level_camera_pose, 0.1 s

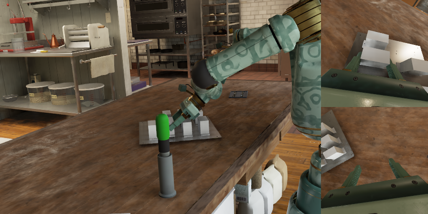R 272 321 1694, -42 90 9, 22 0 98, 81. L 9 426 1375, -78 62 -4, -5 0 100, 66. Base. Camera 476, -2 25 97, 100 7 0
R568580674458590509522500598081 L502607594422562496495500600066 B500500500

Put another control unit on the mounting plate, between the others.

R568580673 L502607594422562496495500600056
